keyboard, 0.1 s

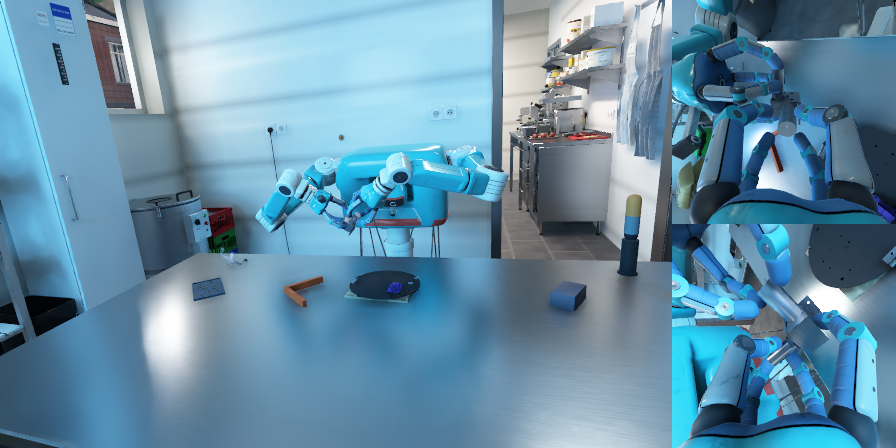R 6 294 1252, 80 60 2, -53 69 49, 10, tips 0 -12 122, 47 0 123, 0 11 123, -22 0 122. L 39 276 1197, -58 66 48, 74 18 65, 36, tips 0 25 123, 24 0 123, 0 -25 123, -25 0 123. Base. Camera 483, -2 24 97, 100 9 0

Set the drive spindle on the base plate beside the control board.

R> x10 L> d7 r7 s5
